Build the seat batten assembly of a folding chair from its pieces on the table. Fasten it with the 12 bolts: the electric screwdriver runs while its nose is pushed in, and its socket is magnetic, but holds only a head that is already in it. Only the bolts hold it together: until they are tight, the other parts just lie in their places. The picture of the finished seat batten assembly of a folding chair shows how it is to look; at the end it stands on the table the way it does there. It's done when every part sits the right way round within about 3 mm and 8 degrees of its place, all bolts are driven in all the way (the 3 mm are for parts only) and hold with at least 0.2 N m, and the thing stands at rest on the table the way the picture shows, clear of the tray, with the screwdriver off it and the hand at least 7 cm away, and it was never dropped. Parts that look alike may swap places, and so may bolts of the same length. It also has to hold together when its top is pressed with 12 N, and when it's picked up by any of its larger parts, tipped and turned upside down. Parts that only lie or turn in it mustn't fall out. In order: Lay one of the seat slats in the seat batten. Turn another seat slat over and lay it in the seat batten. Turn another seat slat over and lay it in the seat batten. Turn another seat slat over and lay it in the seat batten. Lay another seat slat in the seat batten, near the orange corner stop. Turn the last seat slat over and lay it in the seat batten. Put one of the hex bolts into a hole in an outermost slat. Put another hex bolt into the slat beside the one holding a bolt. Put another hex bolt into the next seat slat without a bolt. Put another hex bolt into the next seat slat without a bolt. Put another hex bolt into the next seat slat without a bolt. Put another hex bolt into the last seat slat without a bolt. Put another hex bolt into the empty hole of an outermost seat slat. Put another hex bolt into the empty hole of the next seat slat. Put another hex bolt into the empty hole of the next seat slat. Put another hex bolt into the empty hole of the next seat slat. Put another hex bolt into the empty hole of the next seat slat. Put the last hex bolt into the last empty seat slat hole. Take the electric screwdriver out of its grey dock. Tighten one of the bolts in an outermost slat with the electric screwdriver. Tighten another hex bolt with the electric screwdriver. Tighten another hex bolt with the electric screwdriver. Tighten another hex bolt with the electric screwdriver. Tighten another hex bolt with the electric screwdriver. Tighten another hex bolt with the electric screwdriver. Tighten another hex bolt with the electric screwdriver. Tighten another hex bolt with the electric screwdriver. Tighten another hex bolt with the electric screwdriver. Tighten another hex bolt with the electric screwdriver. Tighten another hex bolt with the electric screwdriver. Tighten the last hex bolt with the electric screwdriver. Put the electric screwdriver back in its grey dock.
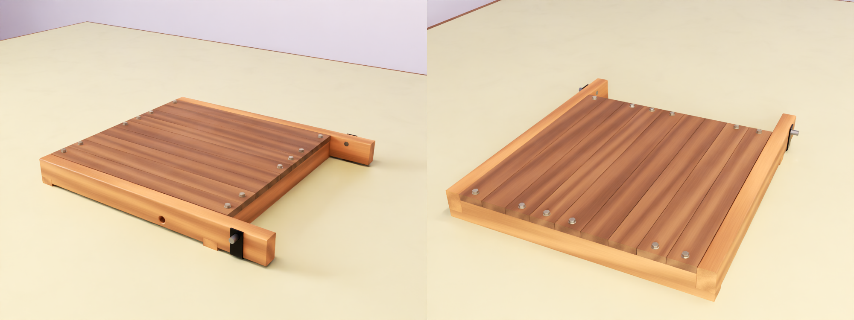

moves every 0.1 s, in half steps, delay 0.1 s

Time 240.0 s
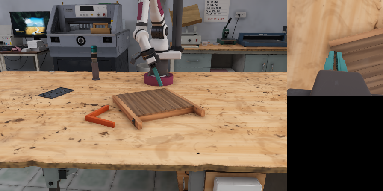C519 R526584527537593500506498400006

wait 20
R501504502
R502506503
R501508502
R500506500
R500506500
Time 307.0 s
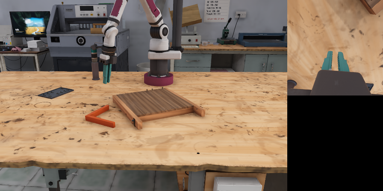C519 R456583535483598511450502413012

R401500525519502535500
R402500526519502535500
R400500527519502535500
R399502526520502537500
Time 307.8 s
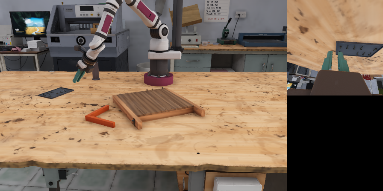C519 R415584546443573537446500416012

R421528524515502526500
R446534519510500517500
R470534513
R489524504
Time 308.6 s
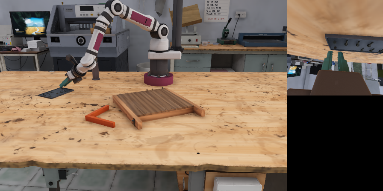C519 R397591551431557545445500416012

hold
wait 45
R498502501
R491508505500498500500
R488514507500500500500
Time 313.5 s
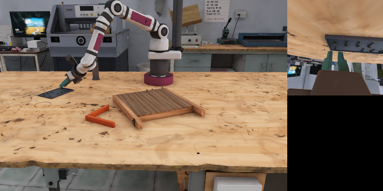C519 R397592551431557545445500416012

R491510505498510501500
R496504500500518500500
R498500497500524500500
R498502497500524500500
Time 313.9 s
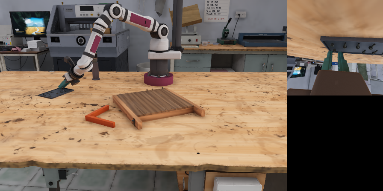C519 R395594552435557550438500421012

R499504498500516500500
R499506498500508500500
R500508500
R500506500
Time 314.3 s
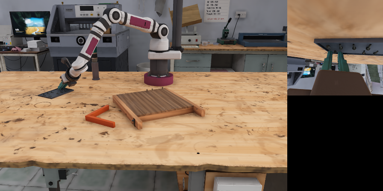C519 R395595552441557557430500428012

hold
R500502500500500500497
R500502500500500500497
R500502500500500500505
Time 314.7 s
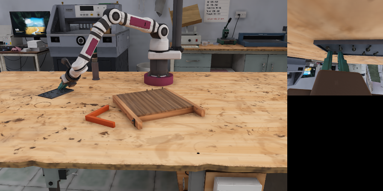C519 R395595552441557557430500428009

R502502499500500500505
R502502499499500498505
R500502500
hold
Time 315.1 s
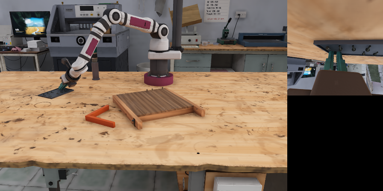C519 R395595552441557557430500429006

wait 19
R500500500
R500484500
R506464499
R525450492493500492500
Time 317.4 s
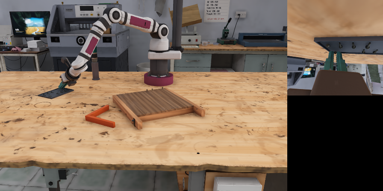C519 R395593552441558557430500428006

R551448484488500484500
R575464478483500475505
R590482474478502471500
R596494470477504469500
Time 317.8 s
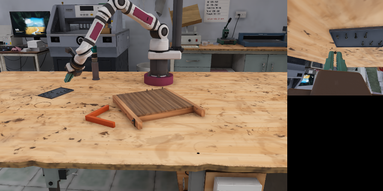C519 R407584548448569550431501427006

R598496469477504469500
R596496470476502468500
R596494470475502466500
R596494470478504467500
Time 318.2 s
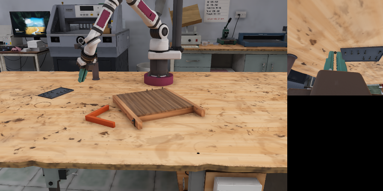C519 R427583541465586537431503428006

R598496469478504467500
R598496469476502468500
R598494469476502468500
R598494469476504468500
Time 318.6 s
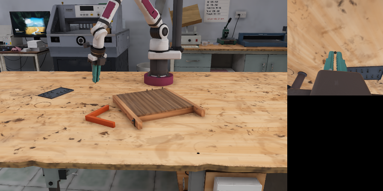C519 R448581535485596523431506428006

R598496469475504466500
R596496470475504466500
R595494468476504468500
R597494467476504468500
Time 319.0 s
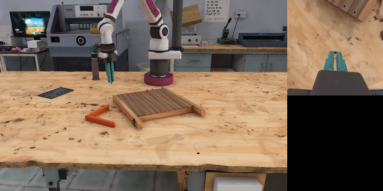C519 R468580529506600506430509429006

R598494469474504469500
R598494469474504469500
R595494468476504468500
R589502470477504469500
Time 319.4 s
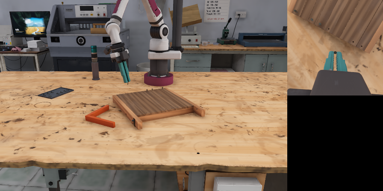C519 R488579522527596489430511429006

R578514474479504473500
R549526485487504482500
R520530495
R504520500
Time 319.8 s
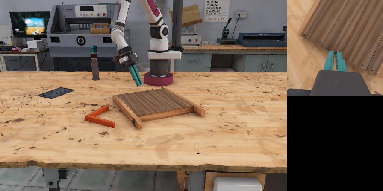C519 R501582518541589478431514429006

R500508500
hold
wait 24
R500502500
R499504498
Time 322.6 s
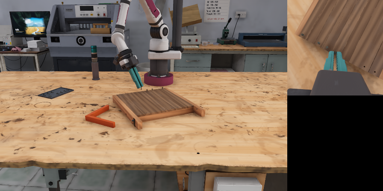C519 R501584518541589478431514430006

R499506498
R500506500
R502508499
R502506499
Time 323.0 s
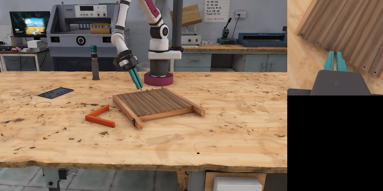C519 R501585518541589478431514429006

R502504499
R502502499
R502502499
R502502499
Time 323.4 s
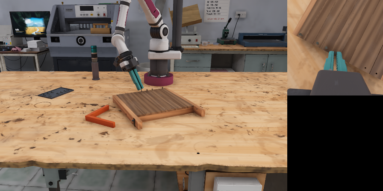C519 R502586518541589478431514429006

R502504499
hold
R499504498
hold
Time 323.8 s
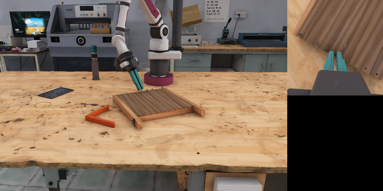C519 R502587518541589478431514429006

hold
R500500500
hold
hold
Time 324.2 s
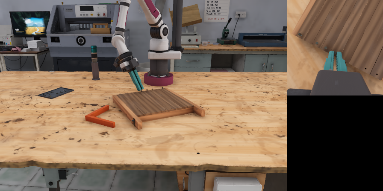C519 R502587518541589478431514429006

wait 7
R500502500
R500504500
R500504500
R500504500
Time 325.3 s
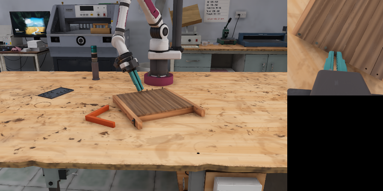C519 R502587518541589478430514430006

hold
hold
hold
hold
hold
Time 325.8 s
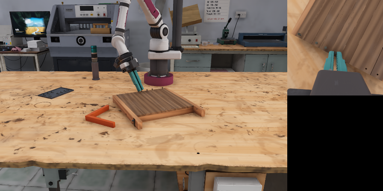C519 R502587518541589478431514429006

hold
hold
hold
hold
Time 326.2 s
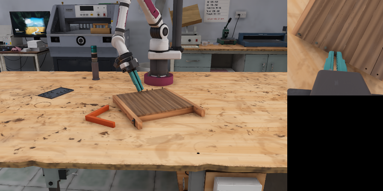C519 R502587518541589478431514429006

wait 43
R500502500500500500515
R500500500500500500506
R498488501
R495472499501500502500
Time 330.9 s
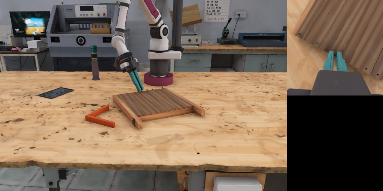C519 R502587518541588478431514429013

R478466499506498506500
R449476500512494516500
R424490501519490524500
R409498501521490527500
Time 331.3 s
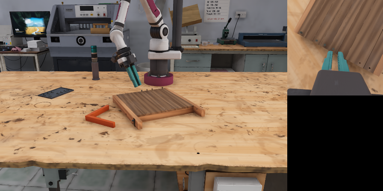C519 R497582518536591482431513429012

R405502501522490529500
R403502502521490532500
R403502502522490533500
R405504501522490533500
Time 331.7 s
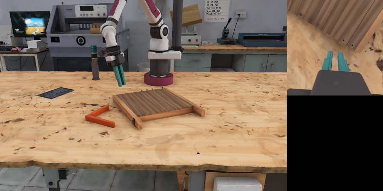C519 R477582518519598498434511425012

R405504501522490533500
R405502501520490533500
R403502502521490534500
R403504502521490534500
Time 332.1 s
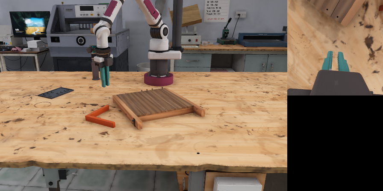C519 R458582518496599514437509422012

R403504502521490534500
R405502501519490535500
R404502499519490535500
R405502501519492535500
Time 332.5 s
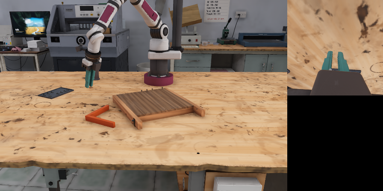C519 R437583519473592527441506419012

R403502502519492535500
R402502500517490536500
R404504499517490536500
R405504501517492536500
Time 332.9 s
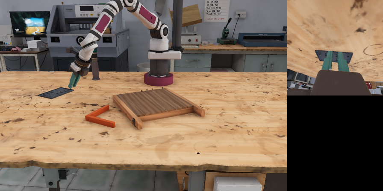C519 R417583519450579536445503417012

R407510504515492533500
R414524505513492530500
R436534506509494523500
R462538507
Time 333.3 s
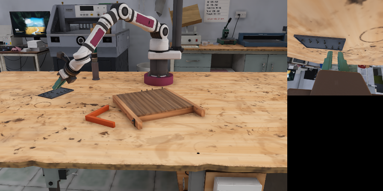C519 R398586520433562541448501414012

R483530506
R495516503501498502500
hold
hold
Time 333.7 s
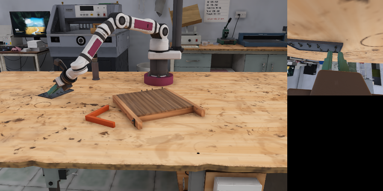C519 R393591521429557541449499414012

hold
hold
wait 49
R495506503
R487514505500502500500
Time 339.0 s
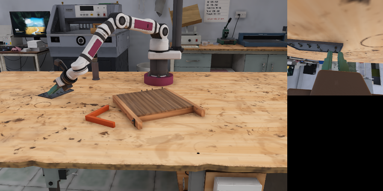C519 R393592521429557541449499414012

R490512506500496500500
R496506505500490500500
R500502504500480500500
R500502504500476500500
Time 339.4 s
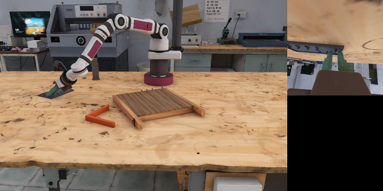C519 R391594522427557538453499412012

R502500503500476500500
R502500503500480500500
R501502502499488498500
R500506500
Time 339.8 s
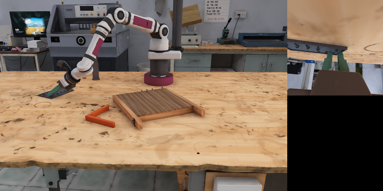C519 R392594523422557526468499405012

R500508500500498500500
R500508500
hold
R500502500500500500497
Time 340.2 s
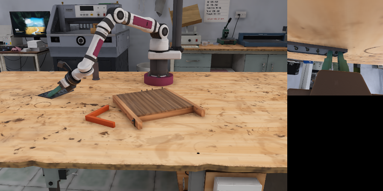C519 R392595523422557525470499405012

hold
hold
R500502500500500500497
hold
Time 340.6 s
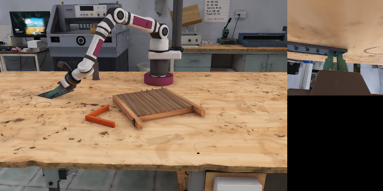C519 R391595523422557525470499405007

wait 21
R500498500
R500482500
R506462499500500496500
R526450496497500488500
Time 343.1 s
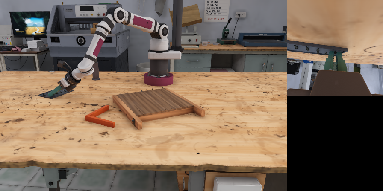C519 R392594523422557525470499405006

R550450493492502479500
R567466490490502471500
R575482490488500465500
R580492489487500463500
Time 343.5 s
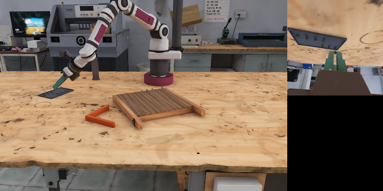C519 R401584522430568522469499405006

R582496488487500463500
R583496487487502463500
R583494487487500463500
R583494487489500462500
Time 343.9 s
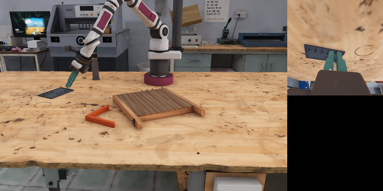C519 R418583519449585515469498405006

R582496488489500462500
R581496487487500463500
R582496486486500462500
R583494487486500462500
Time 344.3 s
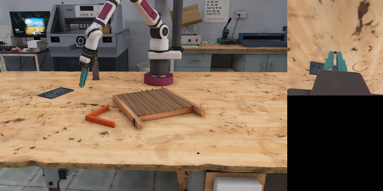C519 R435581517471596507469498405006

R583494487486498462500
R583494487486498462500
R583496487486500462500
R583494487487500463500
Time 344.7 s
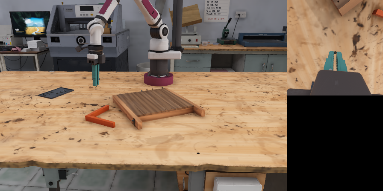C519 R452580514497600498469497405006

R582494486487498463500
R583494487486498462500
R581496487486498462500
R576506487487498463500
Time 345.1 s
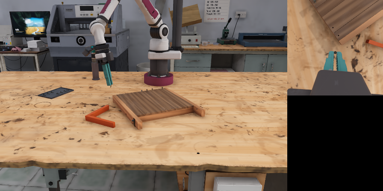C519 R469579512521597489469496405006

R566516489489500469500
R541526494493500481500
R518530499497500490500
R504520500
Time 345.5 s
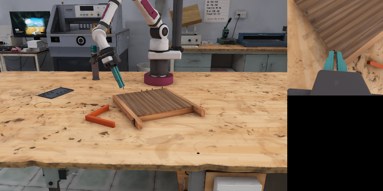C519 R481582510540590483469496405006

hold
hold
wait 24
R502502499
R502506499
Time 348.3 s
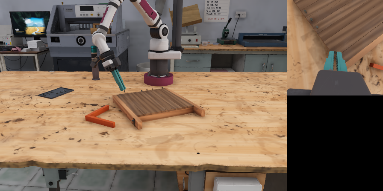C519 R482584510541589482469496405006

R502508499
R500508500
R500506500
R502504499
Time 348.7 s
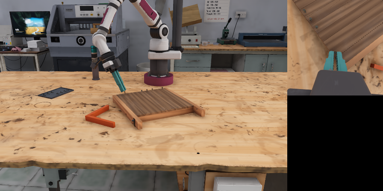C519 R482585509541589482469496405006

hold
R503502501
R503504501
hold
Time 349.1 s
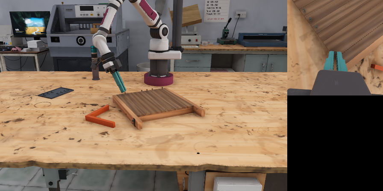C519 R483586509541589482469496405006

R502502499
R500502500
hold
hold
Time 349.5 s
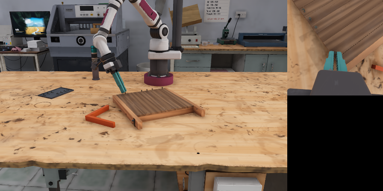C519 R483587509541589482469496405006

hold
hold
hold
hold
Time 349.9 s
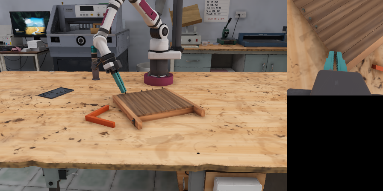C519 R483587509541589482469495405006

hold
hold
hold
hold
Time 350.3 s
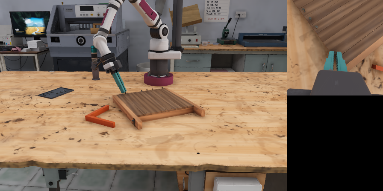C519 R483587509541589482469495405006

hold
hold
R500502500
R500506500
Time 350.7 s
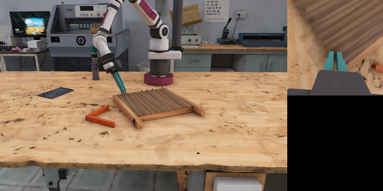C519 R483587509541589482469495405006

R500506500
R500506500
hold
hold
